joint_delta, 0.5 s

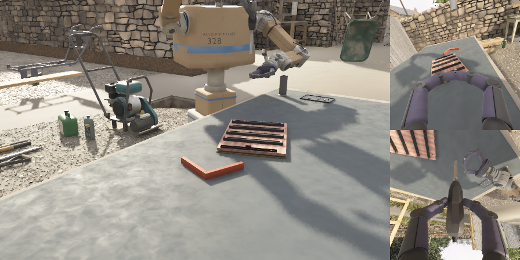R joints 136 13 -110 50 -72 50 -8, 531 -121 1169, 28 49 -83, -87 50 0, 22, tips 0 -19 145, 0 20 145. L joints 53 22 -73 97 0 -20 133, 520 -64 923, 61 -78 -14, -79 -58 -19, 0, tips 0 7 129, 0 -5 130. Torso joints 415. Base. Camera 1757 -913 1196, -86 39 -33, 41 91 0

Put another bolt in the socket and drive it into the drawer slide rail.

R524362395371567624563485t500533482i500455472 L508550537418449764614501t500497498i500506496 T501
